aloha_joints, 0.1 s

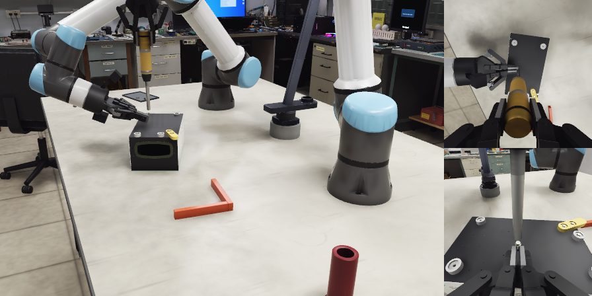R joints 16 43 72 54 56 16, 479 -17 122, -86 31 -40, 34 94 0, 2. L joints 34 10 80 90 90 -73, 455 -8 340, 0 0 -100, -95 30 0, 30. Camera 755 1112 471, -40 -84 -36, -91 42 1
[0.593, 0.177, 1.399, 1.578, 1.569, -1.279, 0.35, 0.288, 0.756, 1.260, 0.947, 0.986, 0.282, 0.02]

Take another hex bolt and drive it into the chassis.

[0.593, 0.179, 1.404, 1.586, 1.569, -1.280, 0.00, 0.288, 0.755, 1.260, 0.947, 0.986, 0.282, 0.00]
